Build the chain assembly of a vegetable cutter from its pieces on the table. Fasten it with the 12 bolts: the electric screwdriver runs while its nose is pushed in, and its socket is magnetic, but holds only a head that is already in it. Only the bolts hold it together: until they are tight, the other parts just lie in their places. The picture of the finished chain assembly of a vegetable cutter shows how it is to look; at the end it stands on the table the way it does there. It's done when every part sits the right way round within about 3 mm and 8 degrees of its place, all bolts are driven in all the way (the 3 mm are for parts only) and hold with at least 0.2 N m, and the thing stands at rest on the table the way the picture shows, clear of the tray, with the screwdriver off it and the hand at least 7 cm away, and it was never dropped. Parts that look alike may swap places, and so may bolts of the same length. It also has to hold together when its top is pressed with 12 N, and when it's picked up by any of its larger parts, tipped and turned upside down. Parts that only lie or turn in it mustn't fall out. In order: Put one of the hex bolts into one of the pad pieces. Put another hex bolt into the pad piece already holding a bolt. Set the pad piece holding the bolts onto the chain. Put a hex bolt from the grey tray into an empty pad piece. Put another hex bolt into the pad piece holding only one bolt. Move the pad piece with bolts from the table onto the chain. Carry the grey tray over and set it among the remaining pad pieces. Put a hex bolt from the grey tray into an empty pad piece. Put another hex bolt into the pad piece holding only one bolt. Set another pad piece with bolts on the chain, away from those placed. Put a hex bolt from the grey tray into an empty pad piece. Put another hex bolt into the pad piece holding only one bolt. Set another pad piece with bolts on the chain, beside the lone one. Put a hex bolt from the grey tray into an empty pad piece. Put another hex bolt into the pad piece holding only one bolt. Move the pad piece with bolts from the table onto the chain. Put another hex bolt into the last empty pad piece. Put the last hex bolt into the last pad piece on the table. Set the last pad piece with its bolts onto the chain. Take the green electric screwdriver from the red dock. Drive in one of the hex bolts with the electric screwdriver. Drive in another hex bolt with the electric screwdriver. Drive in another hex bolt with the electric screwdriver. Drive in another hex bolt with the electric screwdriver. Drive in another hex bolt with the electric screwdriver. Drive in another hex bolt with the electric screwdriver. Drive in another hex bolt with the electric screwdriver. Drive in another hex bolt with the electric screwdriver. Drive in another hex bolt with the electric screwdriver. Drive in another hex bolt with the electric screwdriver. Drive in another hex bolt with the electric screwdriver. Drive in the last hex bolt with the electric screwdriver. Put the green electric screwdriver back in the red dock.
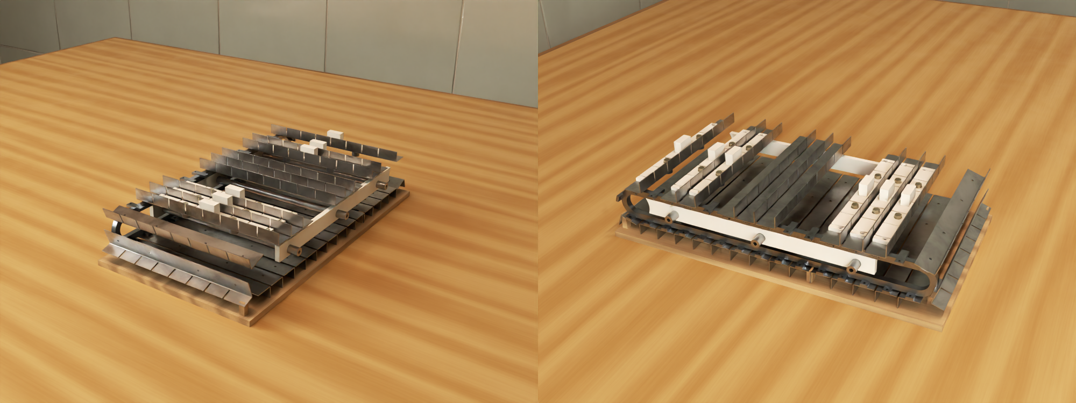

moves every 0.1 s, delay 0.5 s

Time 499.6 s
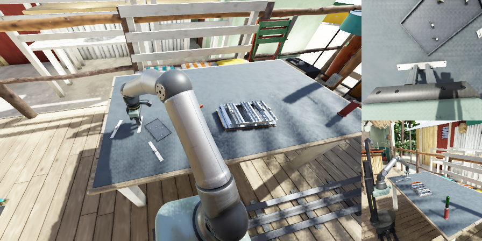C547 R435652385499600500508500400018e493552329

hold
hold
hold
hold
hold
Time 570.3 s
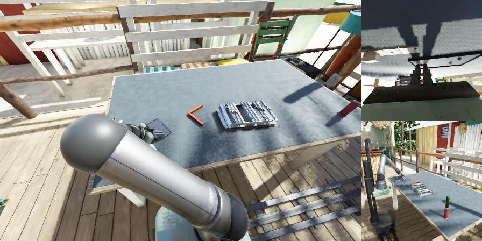C547 R472652365562565544442500581006e462547283

R498497495484500522500
R496497493483500523500
R494498490483500524500
R493499486483500524500
R491500482483500522500
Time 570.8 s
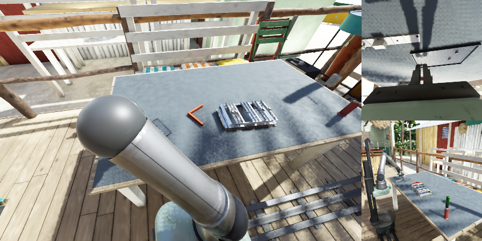C547 R471648363547582533442500581006e476536288

R489500480484500522500
R489501478484500522500
R490501479485500521500
R490501482485500520500
R492501486487500518500
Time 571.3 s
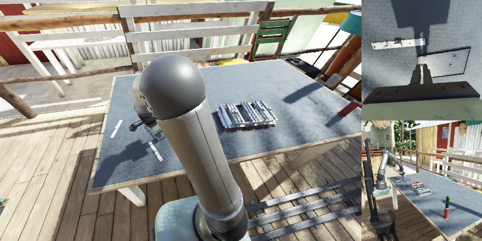C547 R468647358510599507442500581006e495529295

R495504492490500514500
R497506495493500509500
R499507498
R501507499499500501500
hold
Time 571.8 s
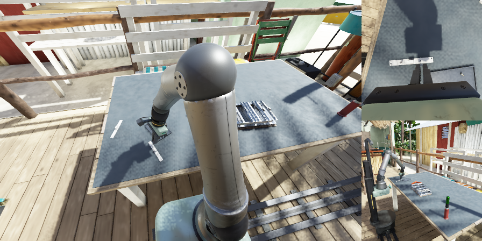C547 R462648347469593478442500581006e509528304

hold
hold
hold
hold
hold
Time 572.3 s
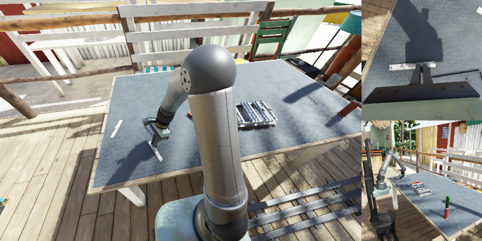C547 R462651346462588473442500581006e510530308

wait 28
R500502500
R500504501
R500505501
R500505500
R500504500
R500503500
R500502500
R500502501
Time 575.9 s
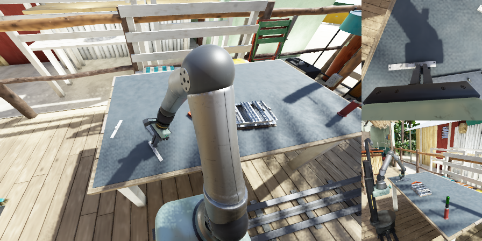C547 R462652346462588473442500581006e510530310

hold
hold
hold
R499500499
hold
R500500498
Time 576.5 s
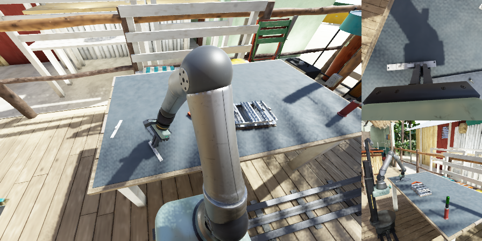C547 R462654346462588473442500581006e510531311

hold
R501501500
hold
R501501502
hold
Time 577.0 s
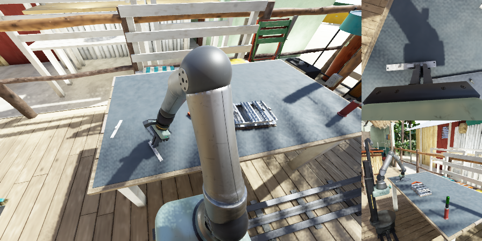C547 R462654346462588473442500581006e509531311

R499501502
hold
R498502500
R498502499
hold
hold
